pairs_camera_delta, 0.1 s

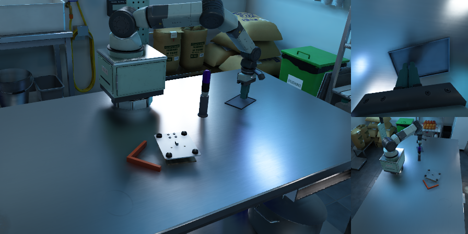R 343 -105 1812, -6 89 46, -68 30 -67, 6. Camera 749, 6 -88 -46

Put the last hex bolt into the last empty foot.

position x=+0 y=-16 z=-15 rotation rx=+0.1 ry=+0.7 rz=-0.2 grip=-6
